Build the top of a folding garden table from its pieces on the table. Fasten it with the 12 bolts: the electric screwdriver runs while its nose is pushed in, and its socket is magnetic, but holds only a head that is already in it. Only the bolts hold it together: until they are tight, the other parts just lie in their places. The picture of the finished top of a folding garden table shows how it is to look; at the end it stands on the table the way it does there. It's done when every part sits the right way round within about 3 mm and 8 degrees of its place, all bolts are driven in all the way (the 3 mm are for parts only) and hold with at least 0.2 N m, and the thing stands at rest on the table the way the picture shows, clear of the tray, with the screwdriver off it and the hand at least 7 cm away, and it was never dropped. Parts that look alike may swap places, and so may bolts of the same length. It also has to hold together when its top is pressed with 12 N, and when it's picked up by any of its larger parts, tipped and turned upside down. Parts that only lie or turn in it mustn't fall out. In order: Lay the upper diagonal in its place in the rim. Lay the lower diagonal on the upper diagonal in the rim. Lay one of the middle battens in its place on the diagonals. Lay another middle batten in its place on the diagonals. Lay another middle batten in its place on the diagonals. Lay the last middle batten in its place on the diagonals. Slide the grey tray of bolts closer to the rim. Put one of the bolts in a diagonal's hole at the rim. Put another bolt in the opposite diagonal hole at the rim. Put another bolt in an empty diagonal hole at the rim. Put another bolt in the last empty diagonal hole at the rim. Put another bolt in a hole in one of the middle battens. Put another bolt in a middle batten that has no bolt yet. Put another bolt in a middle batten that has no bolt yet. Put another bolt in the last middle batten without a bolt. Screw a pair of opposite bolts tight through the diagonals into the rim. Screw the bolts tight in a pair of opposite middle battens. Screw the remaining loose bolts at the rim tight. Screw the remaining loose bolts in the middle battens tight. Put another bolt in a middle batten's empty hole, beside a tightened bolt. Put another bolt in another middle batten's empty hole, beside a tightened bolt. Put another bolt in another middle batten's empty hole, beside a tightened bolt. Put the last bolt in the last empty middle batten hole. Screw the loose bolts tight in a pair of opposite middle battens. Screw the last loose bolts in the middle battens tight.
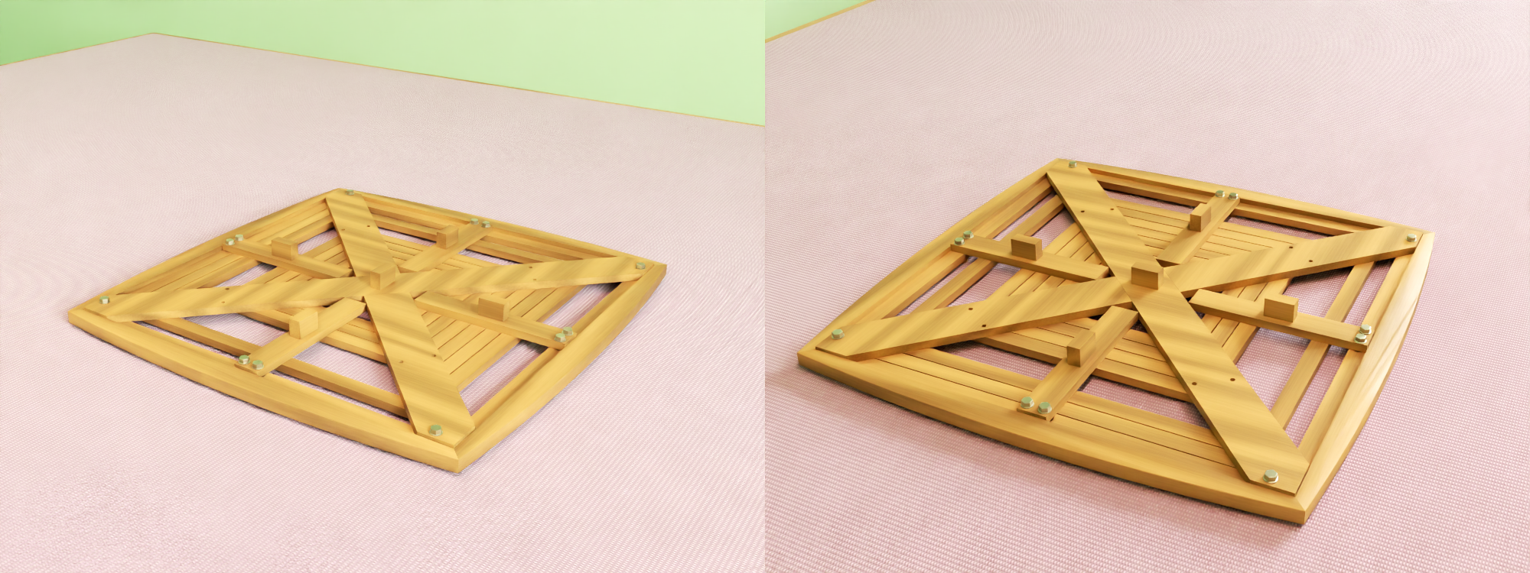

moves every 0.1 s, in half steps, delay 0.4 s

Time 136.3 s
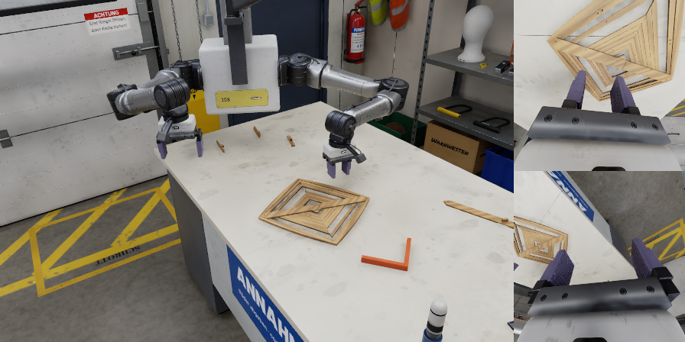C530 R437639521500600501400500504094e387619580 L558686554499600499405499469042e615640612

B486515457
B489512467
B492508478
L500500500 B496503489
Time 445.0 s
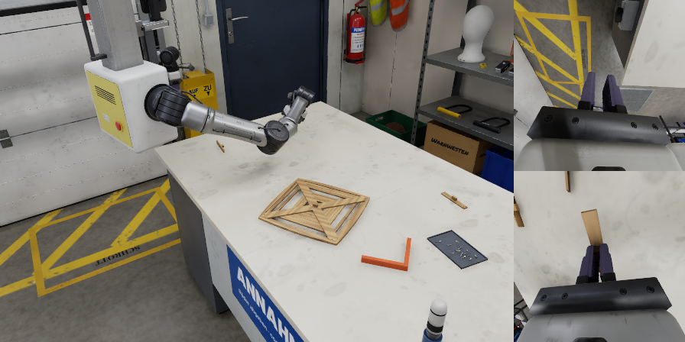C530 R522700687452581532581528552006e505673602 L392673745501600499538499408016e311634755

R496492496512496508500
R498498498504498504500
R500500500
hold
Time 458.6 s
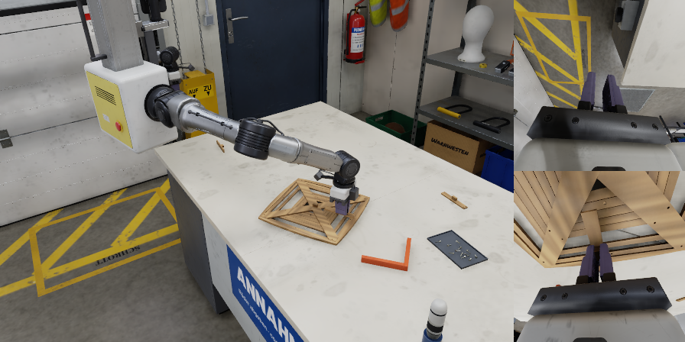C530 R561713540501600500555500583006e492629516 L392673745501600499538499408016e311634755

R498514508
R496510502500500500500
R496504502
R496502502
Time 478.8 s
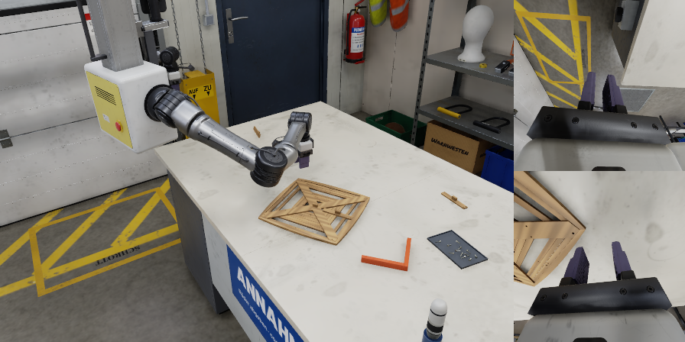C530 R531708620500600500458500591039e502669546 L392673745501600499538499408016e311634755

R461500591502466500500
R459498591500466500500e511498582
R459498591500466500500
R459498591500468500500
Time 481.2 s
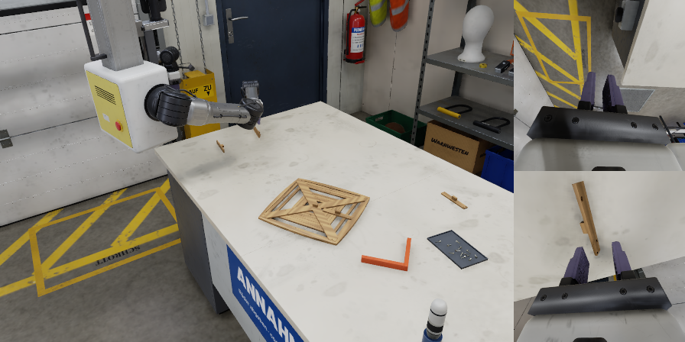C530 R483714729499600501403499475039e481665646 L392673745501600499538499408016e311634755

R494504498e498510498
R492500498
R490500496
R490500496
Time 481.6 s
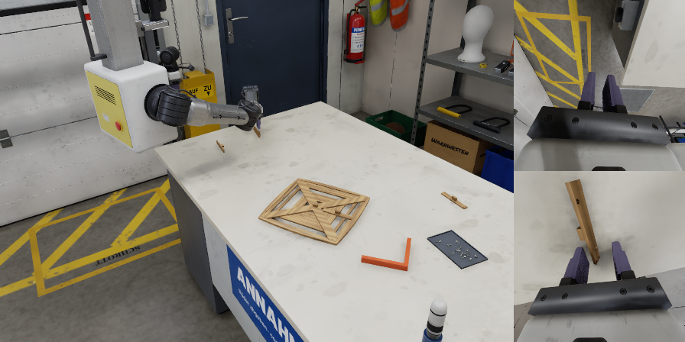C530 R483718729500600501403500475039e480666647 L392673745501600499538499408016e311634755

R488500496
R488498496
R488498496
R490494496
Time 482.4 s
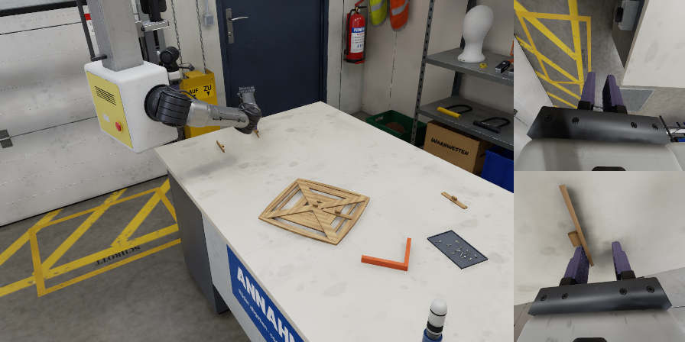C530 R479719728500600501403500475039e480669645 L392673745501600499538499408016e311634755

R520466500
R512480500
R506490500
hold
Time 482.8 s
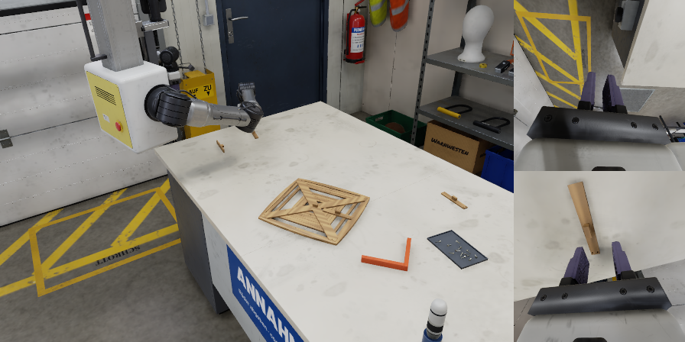C530 R479713727500600501403500475039e482667645 L392673745501600499538499408016e311634755

hold
hold
hold
hold
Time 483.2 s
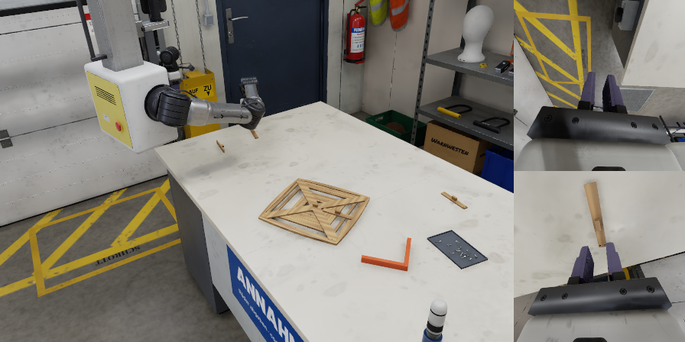C530 R483707727499600501403500475023e484664645 L392673745501600499538499408016e311634755

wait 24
R500504498
R500514492
R502524486500500500491
R502534482
R502540482
R502540488
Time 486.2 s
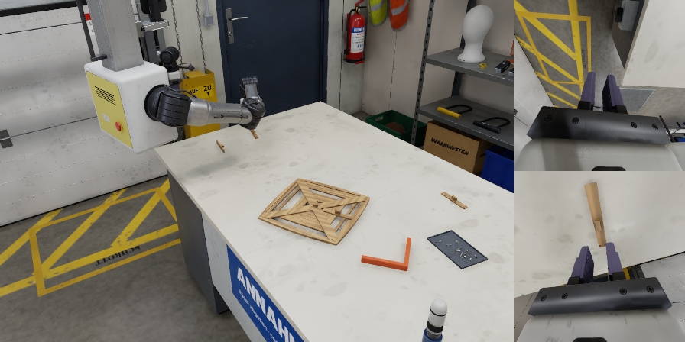C530 R483708727500600501403500475023e484664644 L392673745501600499538499408016e311634755

R500532494
R500524496
R502516498
R502508500
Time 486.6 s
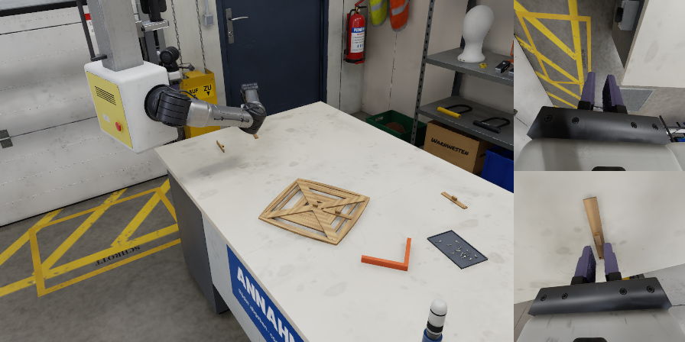C530 R483716723500600501403500475014e485669641 L392673745501600499538499408016e311634755

R500504502
hold
R498502500500498500485
Re494508498
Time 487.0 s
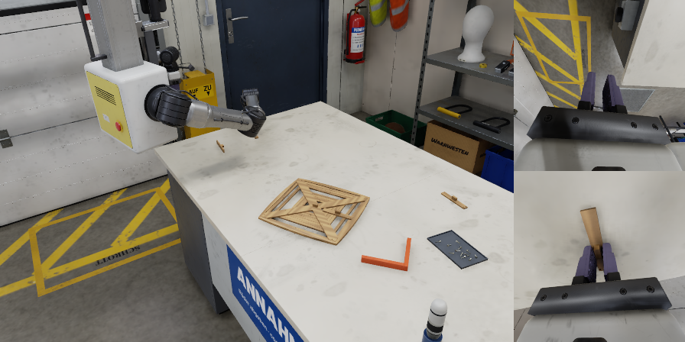C530 R483720723499600501403500475014e485671640 L392673745501600499538499408016e311634755

hold
hold
hold
hold
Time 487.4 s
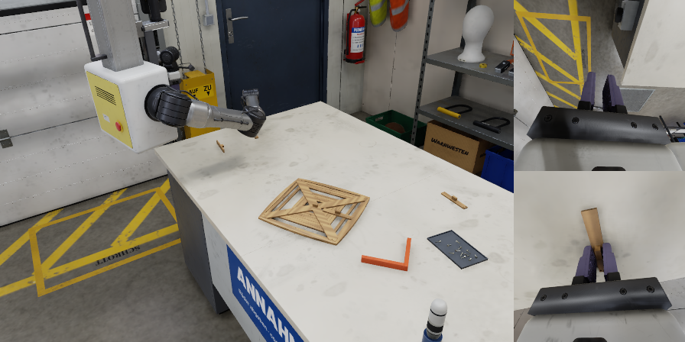C530 R483721723500600501403500474014e484671640 L392673745501600499538499408016e311634755

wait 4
R500500500
R500496500
R498484500
R500470500
R502458500
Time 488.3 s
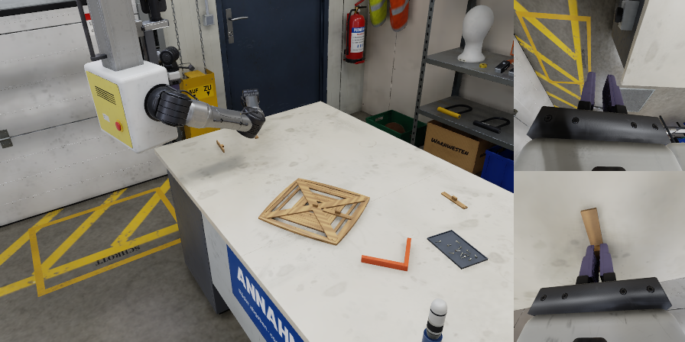C530 R483721723500600501403500474006e484671640 L392673745501600499538499408016e311634755

R502452500
R500454500
R500468500
R500482500
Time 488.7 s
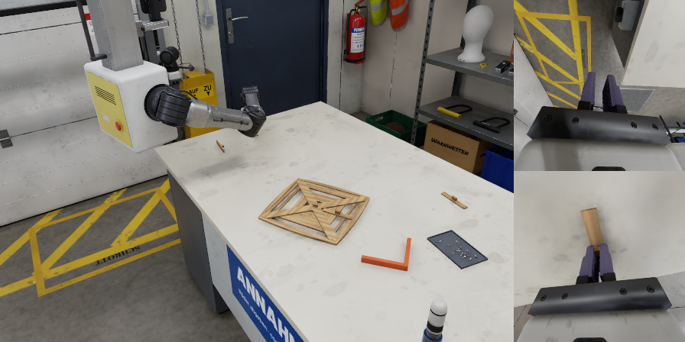C530 R483715723499600501403500474006e485669640 L392673745501600499538499408016e311634755

R500492500
hold
hold
hold
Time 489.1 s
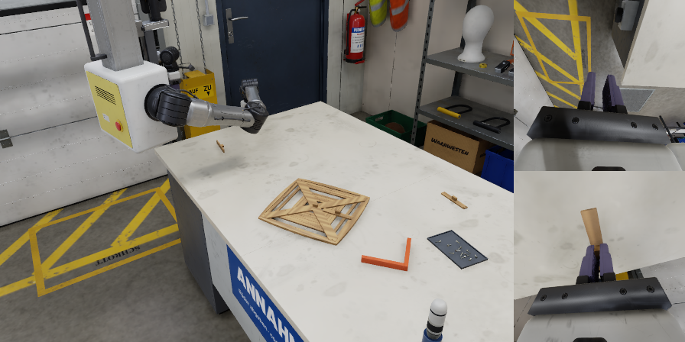C530 R483708723500600501403500474006e487666640 L392673745501600499538499408016e311634755

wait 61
R504500496500502500500
R508500486
R518500468500506502500
R527500448500510502500
R537500429500512500500
R543502417500512500500
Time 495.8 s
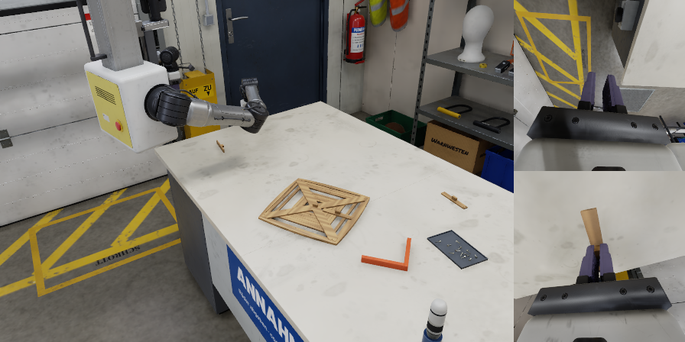C530 R483707722500600501403500475006e487666640 L392673745501600499538499408016e311634755

R547502411498514500500e541520415
R547500411498514500500
R547498413500514500500
R547498413500516500500
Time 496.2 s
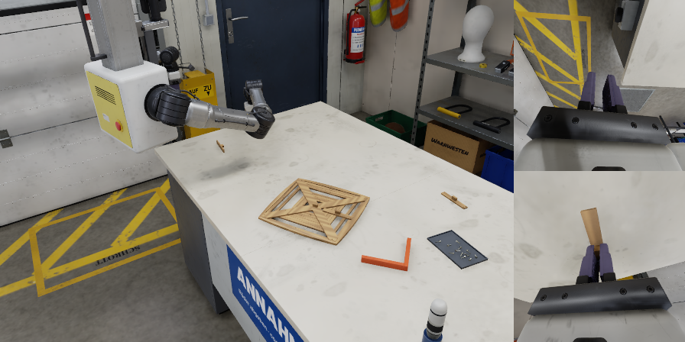C530 R489707712499600501402500481006e494669629 L392673745501600499538499408016e311634755

R547500411498516500500
R547500411498514502500
R547498413500514502500
R547498411500514500500
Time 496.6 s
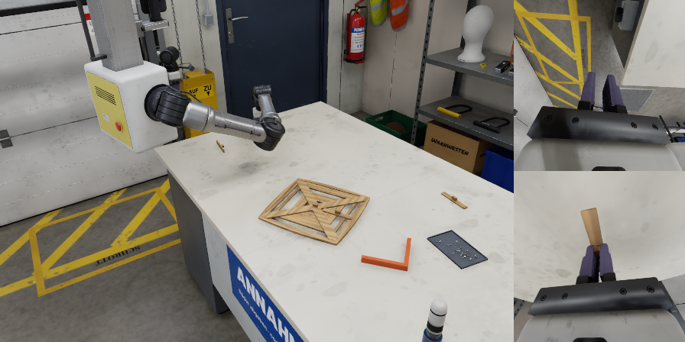C530 R499707692500600502400500492006e503672610 L392673745501600499538499408016e311634755

R547498413500514500500
R545500413500514500500
R547500413498516500500
R547500413498516500500
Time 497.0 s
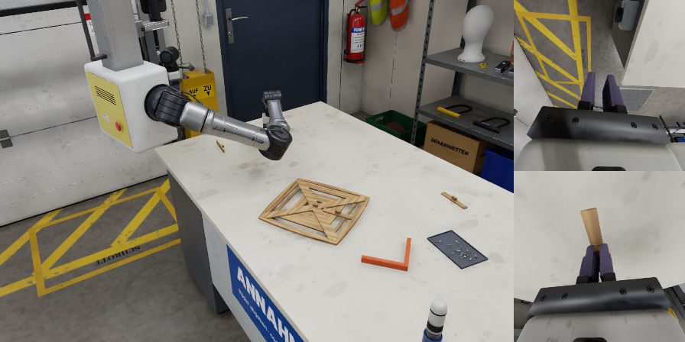C530 R509707673499600501400499503006e508671590 L392673745501600499538499408016e311634755

R547500415500514500500
R545500415500514500500
R545498417500514500500
R545500415500514500500
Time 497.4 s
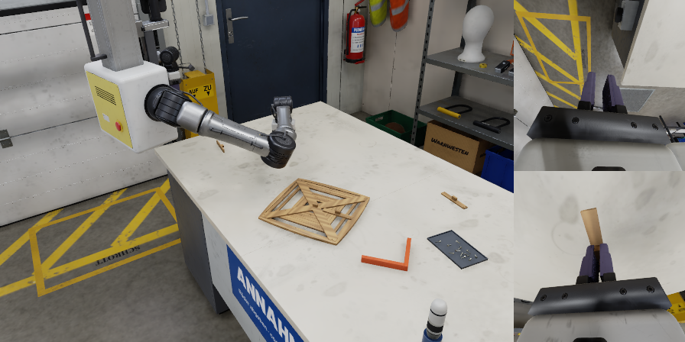C530 R520706651500600501401499516006e509667567 L392673745501600499538499408016e311634755

R547500413500514500500
R547500413500514500500
R547498413500516500500
R545496413500516500500
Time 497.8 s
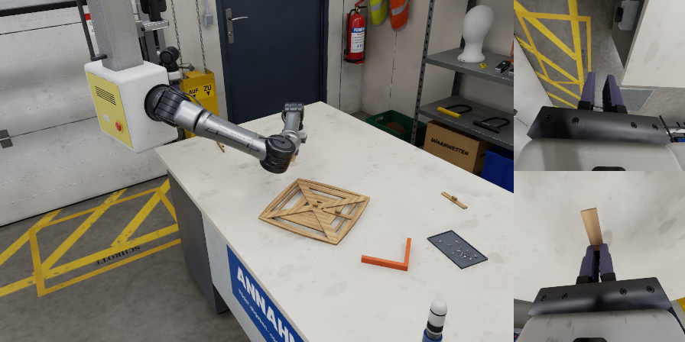C530 R529706634500600501403499525006e508663554 L392673745501600499538499408016e311634755

R545498413498514498500
R547498413498514498500
R547500413500514500500
R547500413500514500500
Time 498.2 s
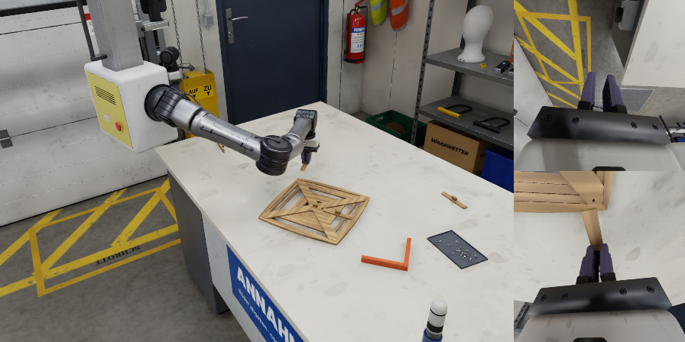C530 R539706615500600502407499536006e505656540 L392673745501600499538499408016e311634755

R543504419500514500500
R535512433500512500500
R525520454500508500500
R514528474500504500500
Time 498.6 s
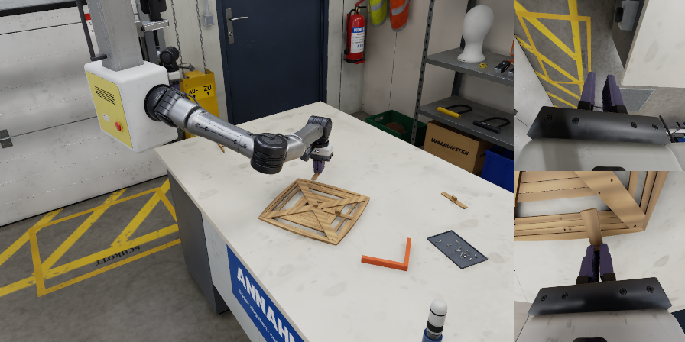C530 R549706596500600501411500546006e501648529 L392673745501600499538499408016e311634755

R506530488
R502522494
R500512498
R500506500
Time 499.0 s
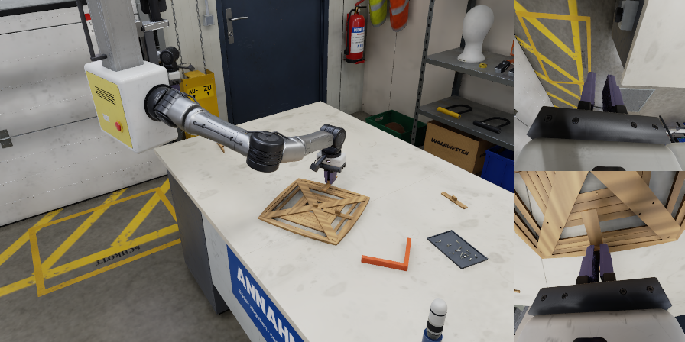C530 R557708581500600501416499554006e499644525 L392673745501600499538499408016e311634755

hold
hold
hold
hold
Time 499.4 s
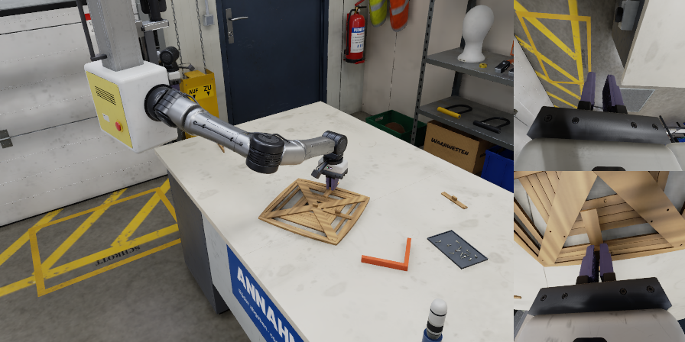C530 R558713579500600501416499555006e499646525 L392673745501600499538499408016e311634755

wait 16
R494502500502500498500
R486504498
R482508498504502498500
R480512498506502498500
R484514498504500498500
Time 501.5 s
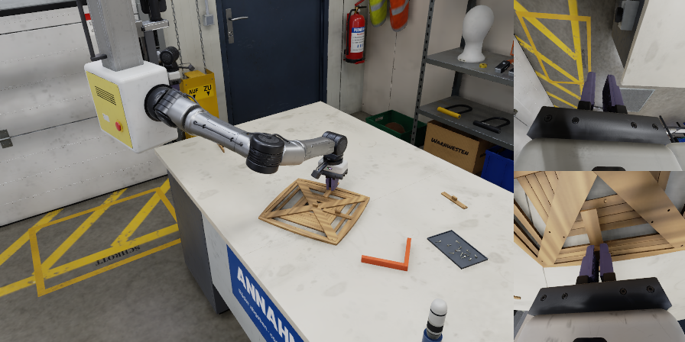C530 R558713579500600502416500554006e498645525 L392673745501600499538499408016e311634755

R492512498
R498508496
R498504496
R498502496
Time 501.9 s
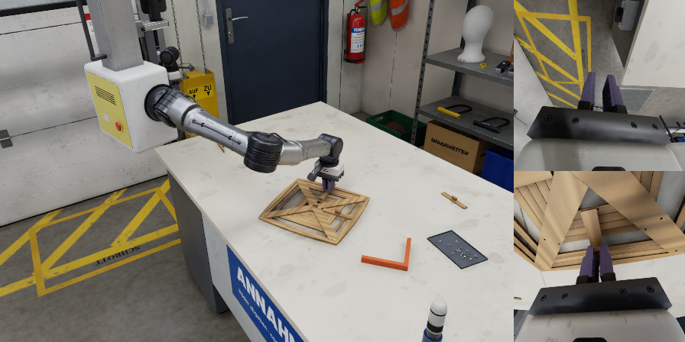C530 R554715579502600504417499555006e497643523 L392673745501600499538499408016e311634755

R498502496
R498504498498500500500
R500504500496500502500
R500506500
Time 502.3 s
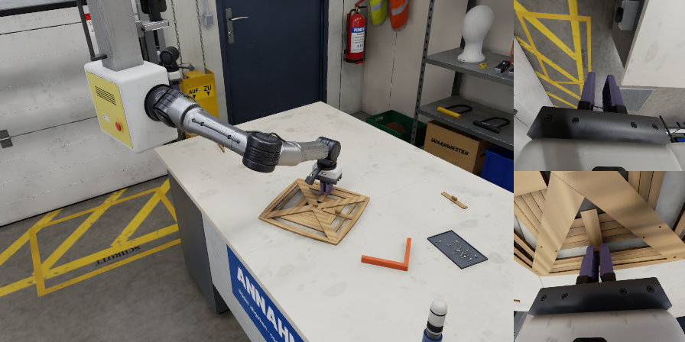C530 R553717578502600505416499555006e496643522 L392673745501600499538499408016e311634755

R500506500498500502500
R500504500496500502500
R500504502
R500504502
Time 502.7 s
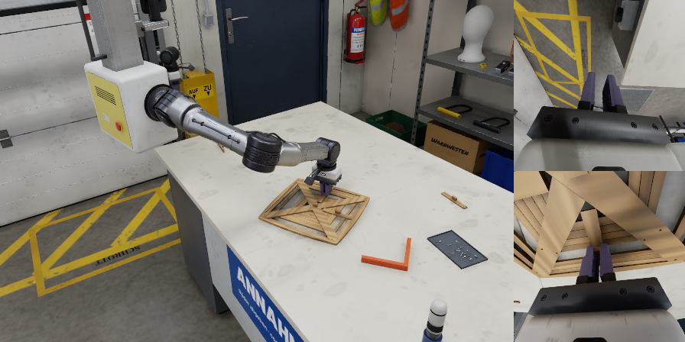C530 R553718578502600503416500555006e497643522 L392673745501600499538499408016e311634755

R500502502
hold
R502502500
R502502498
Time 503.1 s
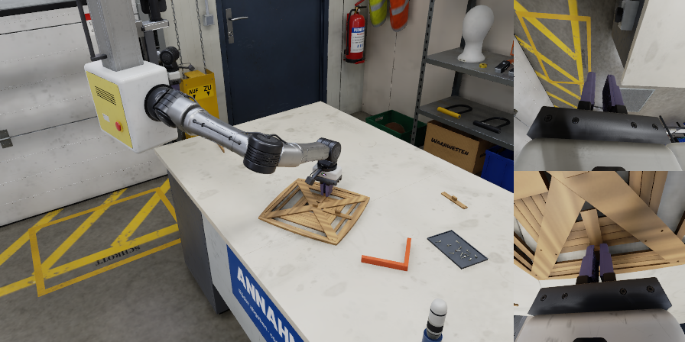C530 R553719578501600501417500555006e497645523 L392673745501600499538499408016e311634755

R500502498
R498502498
R496502498
hold
R496502500
R496502502
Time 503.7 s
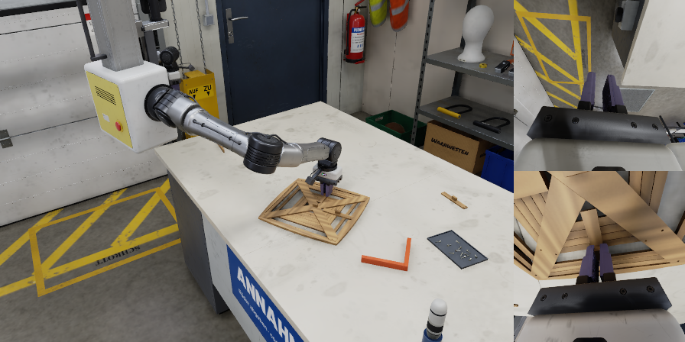C530 R553719578500600501417500555006e497645523 L392673745501600499538499408016e311634755

R498502504
R500502504
R502502504
R502502502
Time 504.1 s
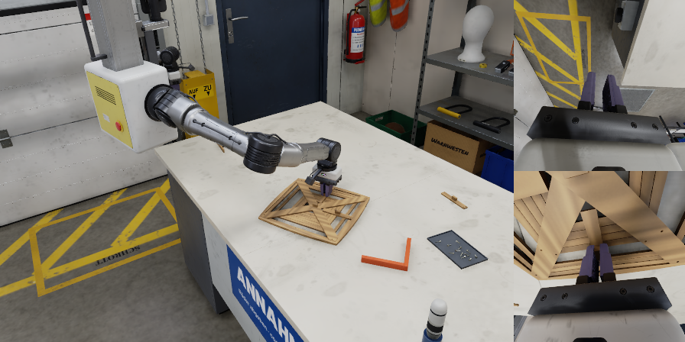C530 R553719578501600501417500555006e497644523 L392673745501600499538499408016e311634755

R500502500
hold
hold
hold
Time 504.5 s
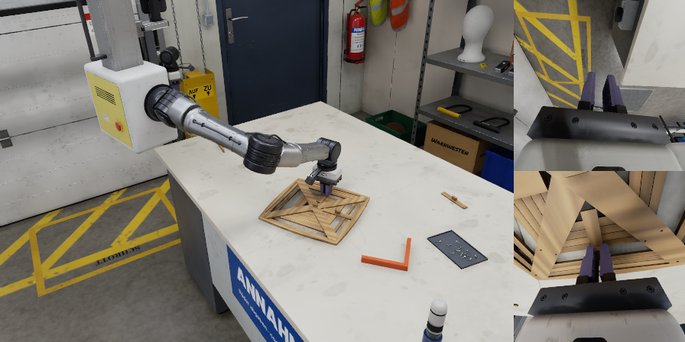C530 R553719578500600501416500555006e497645523 L392673745501600499538499408016e311634755

hold
hold
R500502500500500500520
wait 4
R500500500
hold
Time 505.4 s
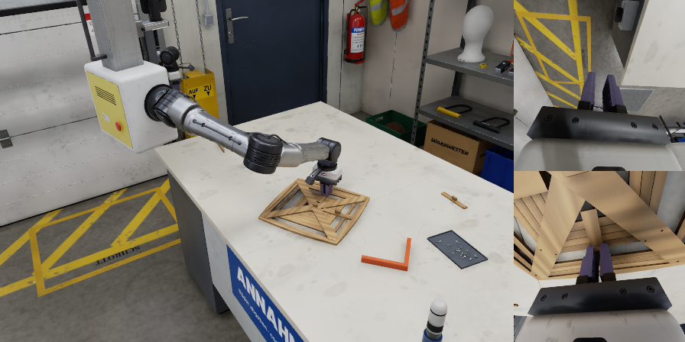C530 R553719578500600501416500555006e497645523 L392673745501600499538499408016e311634755

hold
hold
hold
R500498500
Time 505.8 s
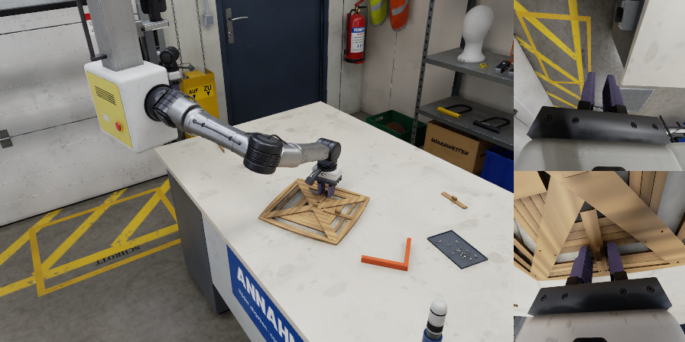C530 R553719578500600501416500555026e497645523 L392673745501600499538499408016e311634755

R500490500
R500482500
R504470508
R510458518
R514458522
R514468520
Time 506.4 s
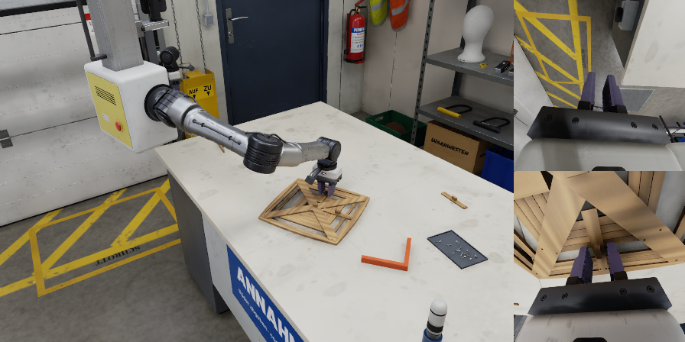C530 R553717578500600501417500555026e497644523 L392673745501600499538499408016e311634755

R508482514
R502492504
R500498500
hold
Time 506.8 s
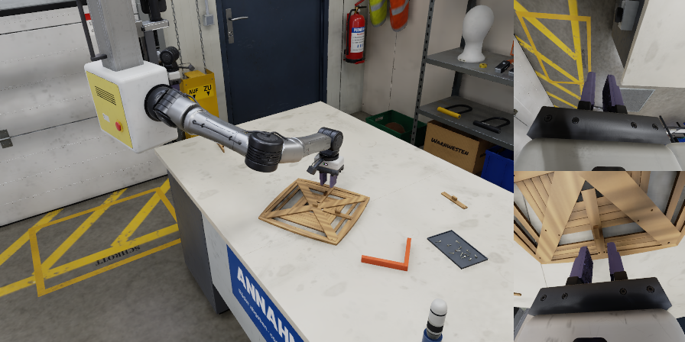C530 R555709581501600501416500555026e498644524 L392673745501600499538499408016e311634755

hold
hold
hold
hold
hold
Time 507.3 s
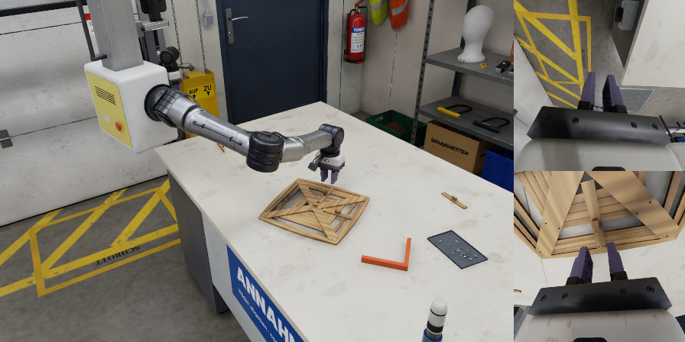C530 R556708582500600501416500555026e499644525 L392673745501600499538499408016e311634755

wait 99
R498500502
R490500510500498500500
R480502520500494500513
R465502535500492500500
R449502549500488500500
R437500561500484500500
R429500567500484502500
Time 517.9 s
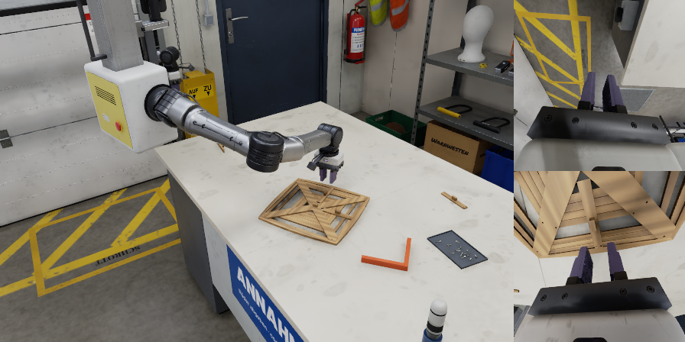C530 R554708584501600501416500554026e499644525 L392673745501600499538499408016e311634755

R427500569500484500500
R427500569500482500500
R429500567500482502500
R429502567500484502500
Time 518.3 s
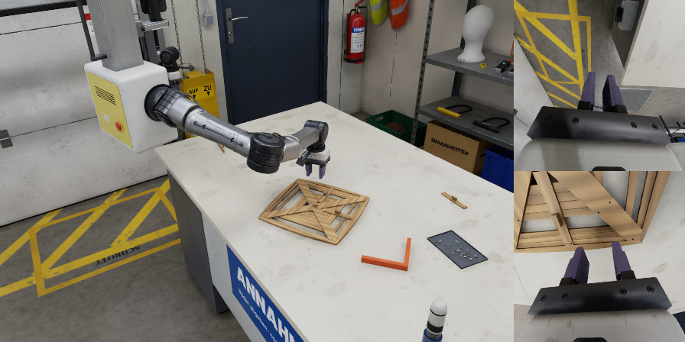C530 R542708595500600501411500545039e499646526 L392673745501600499538499408016e311634755

R429502569500484500500
R427500569500484500500
R429498567500484502500
R431500567500484502500
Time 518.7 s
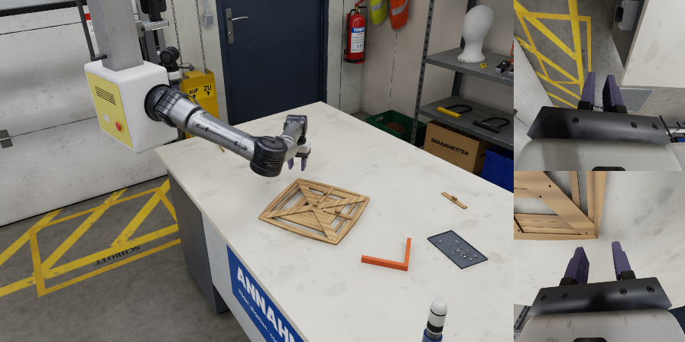C530 R526708611500600501406500533039e501652531 L392673745501600499538499408016e311634755

R431500567500484500500
R427500569500482500500
R427500569500482500500
R429500569500484500500
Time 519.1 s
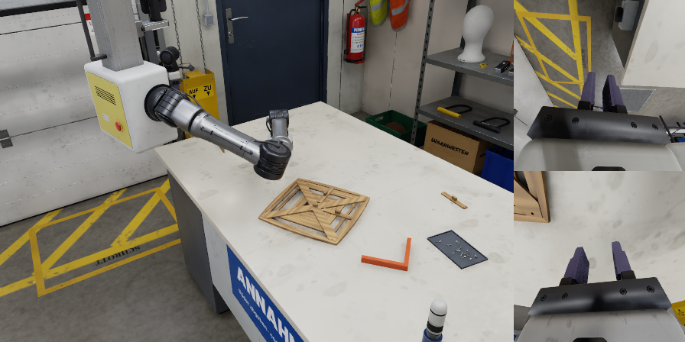C530 R511708626500600501402500521039e504661542 L392673745501600499538499408016e311634755

R429502569500484502500
R429502567500482502500e505516584
R429500565500482500500e505504586
R431498565500484500500e505494590
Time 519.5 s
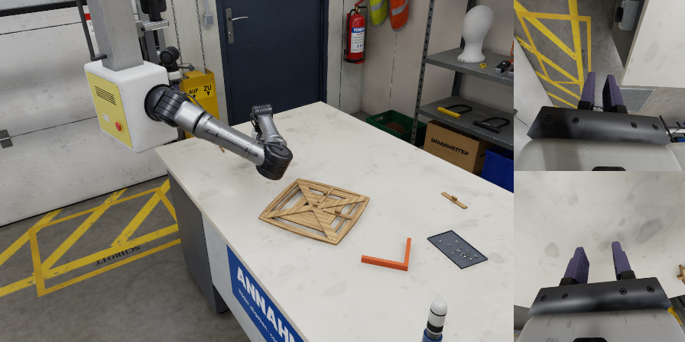C530 R495708641500600501400500508039e505671557 L392673745501600499538499408016e311634755

R429500569502484500500e499496594
R427498571502484500500e497488598
R427498569500484502500e489488600
R429498569500482502500
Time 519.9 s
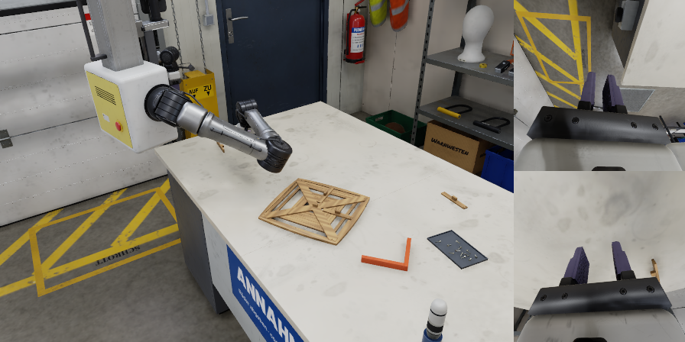C530 R479708656500600500400500495039e506675577 L392673745501600499538499408016e311634755

R427500567500482500500e475490596
R427500567500484500500e473480596
R431500569502484500500
R433504563502484502500
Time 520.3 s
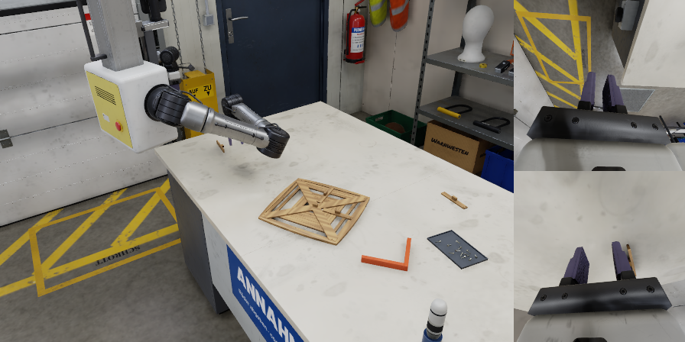C530 R463708671499600500402499483039e505673598 L392673745501600499538499408016e311634755

R441512551500486502500
R457522541500490500500
R474532524500494500500
R488536510
